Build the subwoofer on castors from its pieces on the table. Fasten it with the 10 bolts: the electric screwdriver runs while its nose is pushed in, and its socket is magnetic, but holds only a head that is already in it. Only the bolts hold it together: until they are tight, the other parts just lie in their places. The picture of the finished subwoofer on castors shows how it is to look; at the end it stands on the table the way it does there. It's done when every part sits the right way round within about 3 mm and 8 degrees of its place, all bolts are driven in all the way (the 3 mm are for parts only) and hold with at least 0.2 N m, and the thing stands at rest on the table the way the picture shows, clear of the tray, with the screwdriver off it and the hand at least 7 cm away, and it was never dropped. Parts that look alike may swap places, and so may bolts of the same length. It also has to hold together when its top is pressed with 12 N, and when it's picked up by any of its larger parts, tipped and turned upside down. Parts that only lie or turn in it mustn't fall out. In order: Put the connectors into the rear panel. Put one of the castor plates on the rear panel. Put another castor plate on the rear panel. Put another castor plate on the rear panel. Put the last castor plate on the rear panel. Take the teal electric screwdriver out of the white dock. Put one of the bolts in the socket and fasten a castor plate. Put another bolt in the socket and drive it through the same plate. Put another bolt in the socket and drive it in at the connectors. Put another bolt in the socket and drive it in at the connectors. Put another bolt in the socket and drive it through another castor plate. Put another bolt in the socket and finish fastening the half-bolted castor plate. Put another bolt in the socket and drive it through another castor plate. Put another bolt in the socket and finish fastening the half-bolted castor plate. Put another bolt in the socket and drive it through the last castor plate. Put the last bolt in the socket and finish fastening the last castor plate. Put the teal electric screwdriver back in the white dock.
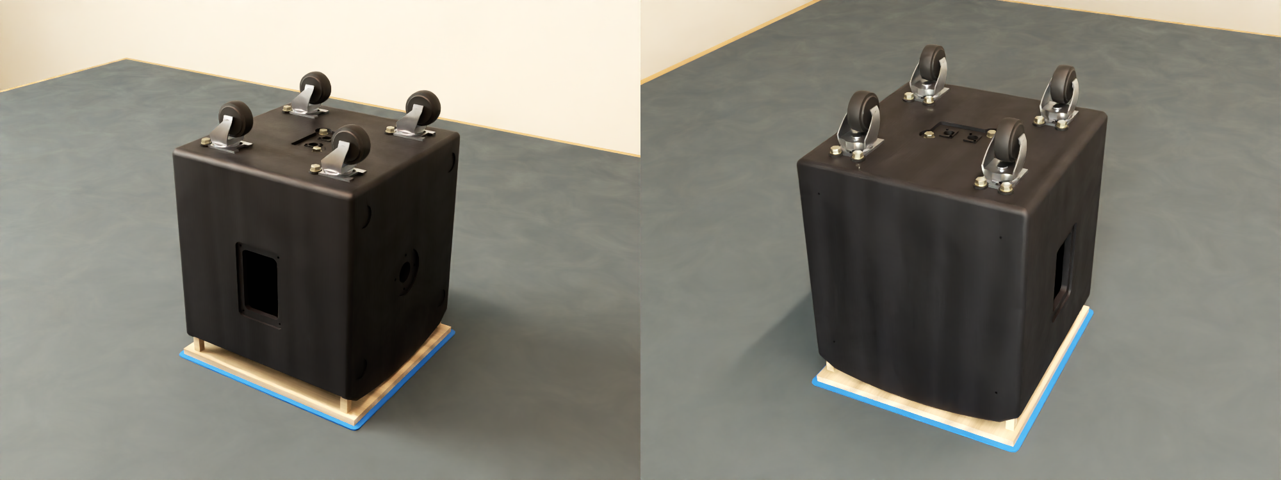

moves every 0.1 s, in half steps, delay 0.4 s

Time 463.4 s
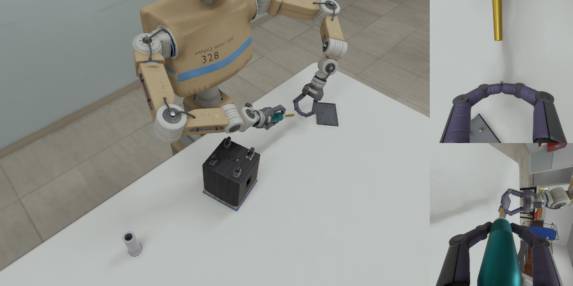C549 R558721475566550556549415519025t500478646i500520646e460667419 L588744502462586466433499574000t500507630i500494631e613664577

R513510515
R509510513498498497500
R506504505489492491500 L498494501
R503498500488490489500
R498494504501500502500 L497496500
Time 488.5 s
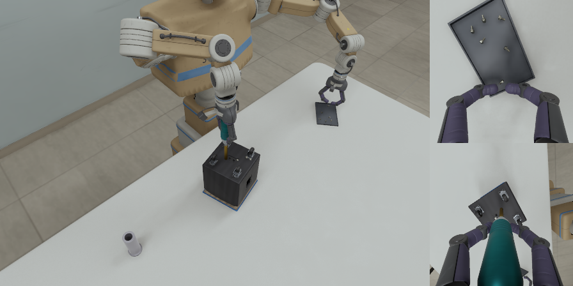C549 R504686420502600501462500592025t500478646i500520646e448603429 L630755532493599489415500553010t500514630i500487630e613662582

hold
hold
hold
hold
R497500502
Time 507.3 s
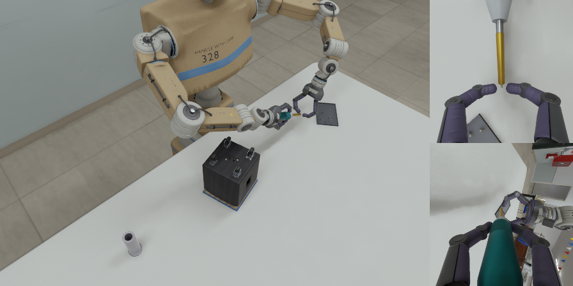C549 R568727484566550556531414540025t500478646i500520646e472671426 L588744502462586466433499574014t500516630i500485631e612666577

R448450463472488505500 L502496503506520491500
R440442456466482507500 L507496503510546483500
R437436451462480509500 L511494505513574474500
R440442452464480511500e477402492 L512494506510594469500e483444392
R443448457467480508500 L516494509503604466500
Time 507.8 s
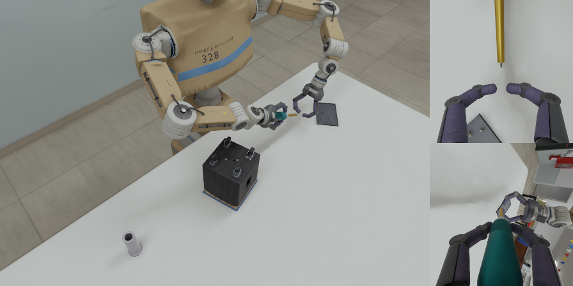C549 R561722478565553554530416546025t500478646i500520646e466665421 L588744502462587468435499576014t500516630i500485631e613666577

R444448458468478510500 L520494511500610468500e477446421
R445450460469478512500 L516498513498610472500t500499500e478448437
R444446458469476512500e482424513 L519496513495610479500
R441442458469474512500 L521496517494608487500t500498500i500502500
R439436455466472514500 L524498517495606493500t500498499i500503498
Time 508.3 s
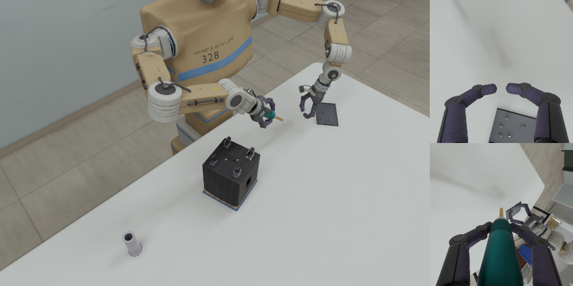C549 R546708465553573544525437574025t500478646i500520646e458641416 L592744504471596497496502600014t500516630i500485631e611656556

R435442455465472517500 L524504520499600498500t500497498i500506497
R435436453467470518500 L524504517500598500500t500500501i500500501
R437434451469468519500e490426538 L523506518499598498500t500501501i500499502
R437434451470466521500 L524508520499598498500
R439438455473468521500 L525510519499596498500e503502505
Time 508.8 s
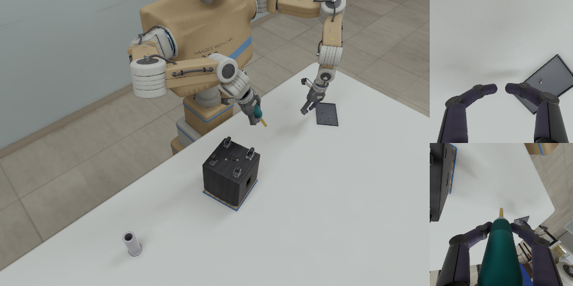C549 R531694453537588531511463592025t500478646i500520646e452622419 L598744508492599511582500558011t500514630i500486630e607645547

R443446457476470522500e505444545 L525512519500596500500e508516514
R448454461478472520500 L527512518500598500500e509516520
R457474469483478517500e508474539 L527512521502600499500e516526533
R471490479486484512500 L527506518499600498500
R480518489 L522512521500598500500e516518540
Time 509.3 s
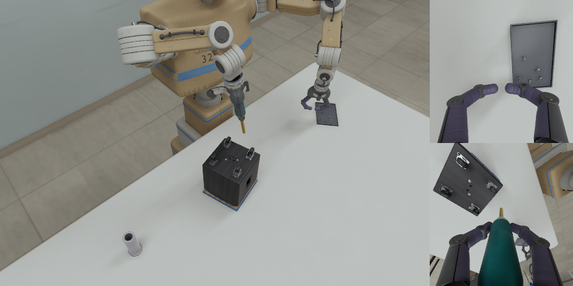C549 R515679440516598513488489599025t500478646i500520646e447604428 L606746513504599512596500472010t500514630i500487631e607643547

R492526496497496502500e510506493 L526504516499598498500
R494532499 L524508517500596500500e514514544
R497526500e511504485 L526506516499598498500
R497520502 L519514521500598500500e510522546
R500500503 L517506510497596500500
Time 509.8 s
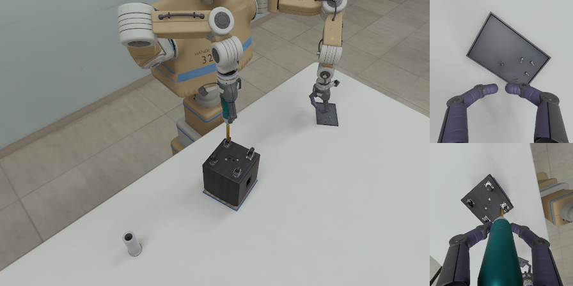C549 R505675432503600501471499596025t500478646i500520646e447598435 L613750517512599505539500408010t500514630i500487631e611647556

L508514511500582500500
L503508505500570500500e502516520
L501504502500552500500
L500504503500534500500
L498500501499516498500
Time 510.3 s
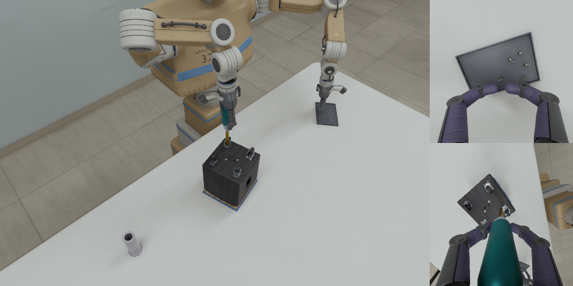C549 R505682432502600501470500596025t500478646i500520646e448600432 L619753521511599494453500412010t500514630i500487631e614650568

L498498501
L498496501500502500500
hold
hold
hold
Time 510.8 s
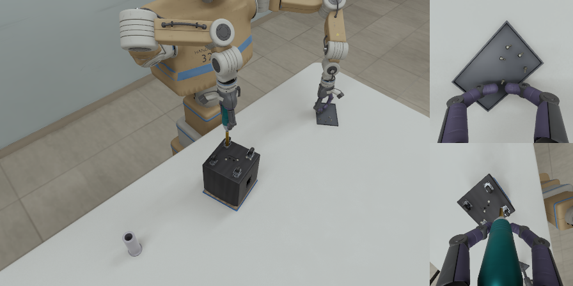C549 R505682432502600501470500596025t500478646i500520646e448599432 L620755521508599490422500438010t500514630i500487631e614651571

hold
hold
hold
hold
hold
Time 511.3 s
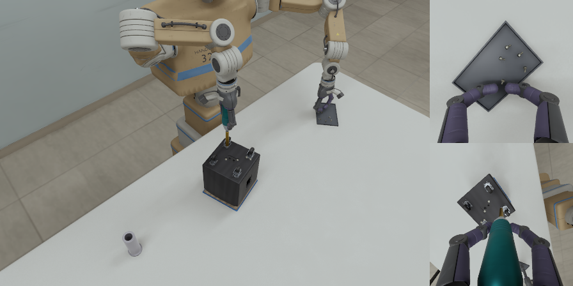C549 R505682432502600501470500596025t500478646i500520646e448599432 L620755521508599490421500439010t500514630i500487631e614651571

hold
hold
hold
hold
hold
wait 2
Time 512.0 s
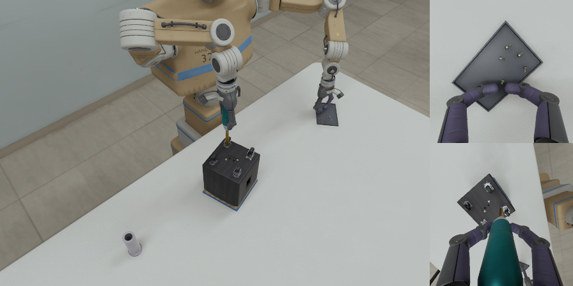C549 R505682432502600501470500596025t500478646i500520646e448599432 L620755521508599490421500439010t500514630i500487631e614651571

hold
hold
hold
hold
hold
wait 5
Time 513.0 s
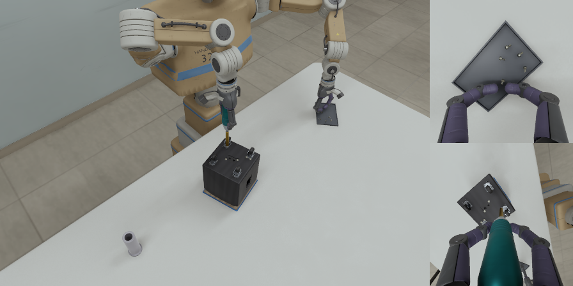C549 R505682432502600501470500596025t500478646i500520646e448599432 L620755521508599490421500439010t500514630i500487631e614651571

hold
hold
hold
hold
hold
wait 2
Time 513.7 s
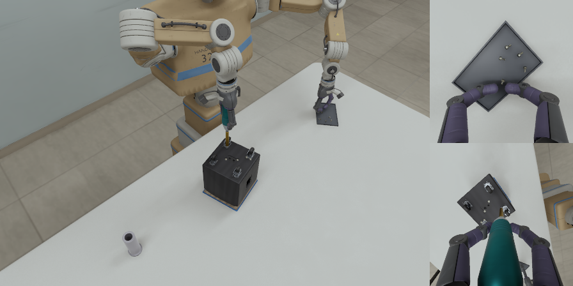C549 R505682432502600501470500596025t500478646i500520646e448599432 L620755521508599490421500439010t500514630i500487631e614651571

R498502501
R500510503498500501500
R498508504
R499502506
R497498502
R493498500
R496498498
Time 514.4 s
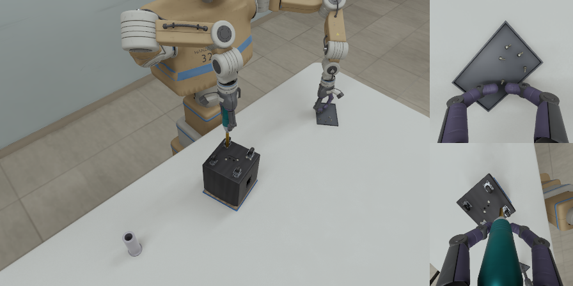C549 R505683432502600500470500596025t500478646i500520646e449600432 L620755521508599490421500439010t500514630i500487631e614651571

R500496500
R500496503t500527487
R496496505
R496496501
R498496497
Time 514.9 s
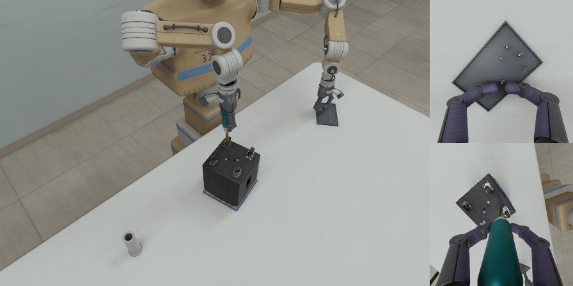C549 R505684432502600501470500596025t500478646i500520646e449600431 L620755521508599490421500439010t500514630i500487631e614651571

R498496501
R500496507
R499496506
hold
R497498500
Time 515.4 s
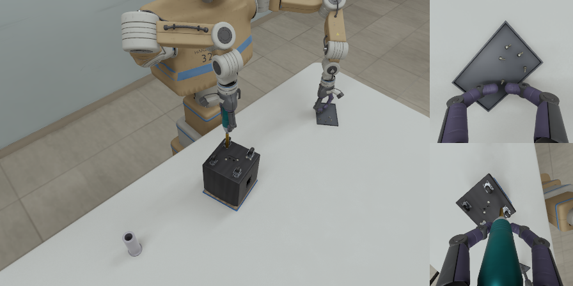C549 R505684432502600501470500596025t500478646i500520646e449600431 L620755521508599490421500439010t500514630i500487631e614651571

hold
hold
hold
hold
hold
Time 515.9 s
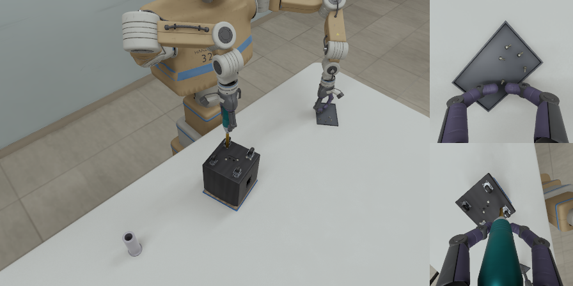C549 R506684432501600500470500596025t500478646i500520646e449600432 L620755521508599490421500439010t500514630i500487631e614651571

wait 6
R497500502
R497502502
R496504501
R497506500
R498504501
hold
hold
R496504501
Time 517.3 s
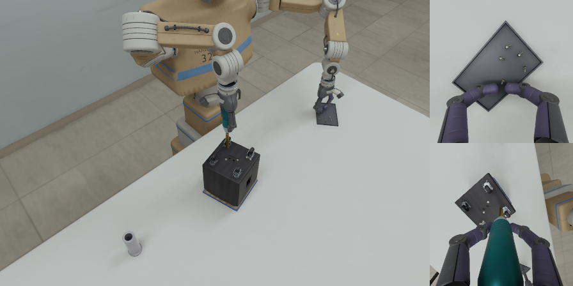C549 R505685432502600500470500596025t500478646i500520646e449601431 L620755521508599490421500439010t500514630i500487631e614651571

hold
hold
R498502501
hold
Re506536477
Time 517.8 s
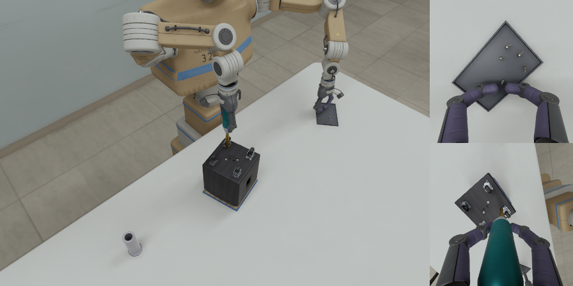C549 R506685432501600500470500596025t500478646i500520646e450601431 L620755521508599490421500439010t500514630i500487631e614651571

L498500501
R496504501 L496504501
R497504502 L496506501
L496508501
L497508500
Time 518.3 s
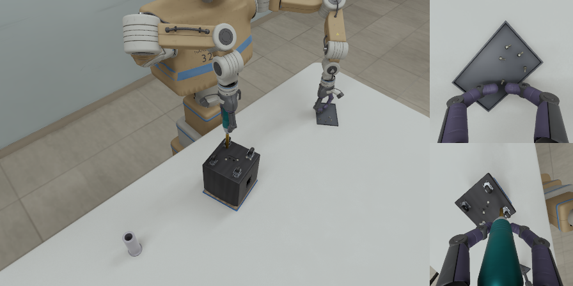C549 R506685433501600500470500596025t500478646i500520646e450603429 L620755521508599490421500439010t500514630i500487631e614652571

L497508500498502501500
L498508501
R498504501 L497508502
L497508502
L498496501i500499500
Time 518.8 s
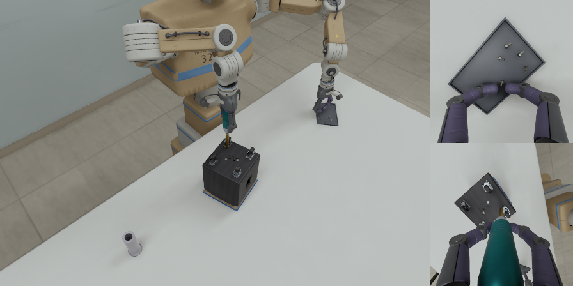C549 R505686432501600500470500596025t500478646i500520646e450605428 L620758521508599490421500439010t500514630i500487631e614653570

hold
Rt500527488
L497498500
hold
hold
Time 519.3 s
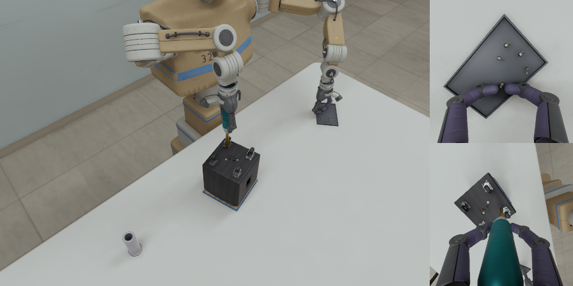C549 R506686432501600500470500596025t500478646i500520646e450605428 L620759521507599490421499439010t500514630i500487630e614654570

R496504501
Lt500495500i500505500
hold
Li500505500
R498504501 Lt500496500i500505500
